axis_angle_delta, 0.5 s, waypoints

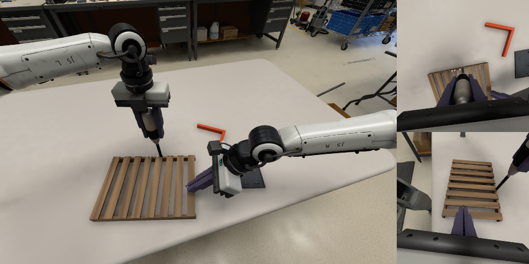R 348 24 71, -3 60 -80, 100 -1 -4, 2. L 480 149 163, -3 0 -100, 0 -100 0, 36. Base. Head 1 48. Camera 148 2 540, 67 2 -74, 2 -100 0

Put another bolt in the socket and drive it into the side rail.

right position: -0.1 0.4 -2.8; rotation: 0.30 -0.56 0.77 4.1; gripper: 0.0
left position: 0.0 0.2 -0.4; rotation: -0.07 1.00 -0.07 0.5; gripper: 2.6
base: 0.0 0.0 0.0
